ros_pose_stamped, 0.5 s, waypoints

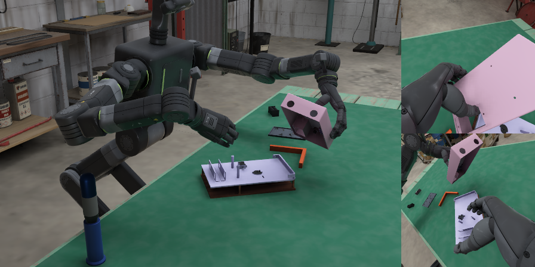R 442 -299 227, -43 73 -53, 90 33 -28, 91, tips 15 -6 124, 21 100 125, 4 100 125, -12 100 122, -27 97 106. L 681 -70 195, -31 -59 -75, -95 18 25, 74, tips 15 -4 125, 21 -92 125, 4 -93 125, -13 -92 121, -27 -89 109. Base. Camera 1051 -1446 719, -46 81 -37, 87 49 -1
right_pose: {position: {x: 0.4421, y: -0.2992, z: 0.2265}, orientation: {x: -0.552, y: -0.677, z: -0.168, w: 0.456}}
right_gripper: {position: 0.0909}
right_thumb: {thumb_x: 0.0150, thumb_y: -0.0064, thumb_z: 0.1241}
right_index: {index_x: 0.0208, index_y: 0.0995, index_z: 0.1252}
right_middle: {middle_x: 0.0036, middle_y: 0.0996, middle_z: 0.1250}
right_ring: {ring_x: -0.0122, ring_y: 0.1001, ring_z: 0.1220}
right_little: {little_x: -0.0273, little_y: 0.0968, little_z: 0.1061}
left_pose: {position: {x: 0.6814, y: -0.0700, z: 0.1951}, orientation: {x: 0.628, y: -0.691, z: 0.121, w: 0.335}}
left_gripper: {position: 0.0737}
left_thumb: {thumb_x: 0.0146, thumb_y: -0.0038, thumb_z: 0.1248}
left_index: {index_x: 0.0210, index_y: -0.0924, index_z: 0.1255}
left_middle: {middle_x: 0.0039, middle_y: -0.0927, middle_z: 0.1254}
left_ring: {ring_x: -0.0127, ring_y: -0.0922, ring_z: 0.1215}
left_little: {little_x: -0.0271, little_y: -0.0893, little_z: 0.1092}
base: {forward: 0.0000, left: 0.0000, turn_left: 0.000}

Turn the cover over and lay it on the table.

right_pose: {position: {x: 0.4421, y: -0.3002, z: 0.2262}, orientation: {x: -0.552, y: -0.677, z: -0.168, w: 0.456}}
right_gripper: {position: 0.0914}
right_thumb: {thumb_x: 0.0150, thumb_y: -0.0069, thumb_z: 0.1239}
right_index: {index_x: 0.0209, index_y: 0.0997, index_z: 0.1248}
right_ring: {ring_x: -0.0121, ring_y: 0.0999, ring_z: 0.1220}
right_little: {little_x: -0.0281, little_y: 0.0999, little_z: 0.1045}
left_pose: {position: {x: 0.6816, y: -0.0707, z: 0.1953}, orientation: {x: 0.628, y: -0.691, z: 0.122, w: 0.336}}
left_gripper: {position: 0.0592}
left_thumb: {thumb_x: 0.0170, thumb_y: -0.0489, thumb_z: 0.1167}
left_index: {index_x: 0.0201, index_y: -0.0659, index_z: 0.1235}
left_middle: {middle_x: 0.0038, middle_y: -0.0776, middle_z: 0.1233}
left_ring: {ring_x: -0.0123, ring_y: -0.0844, ring_z: 0.1215}
left_little: {little_x: -0.0273, little_y: -0.0887, little_z: 0.1097}
base: {forward: -0.0168, left: -0.1239, turn_left: -0.002}
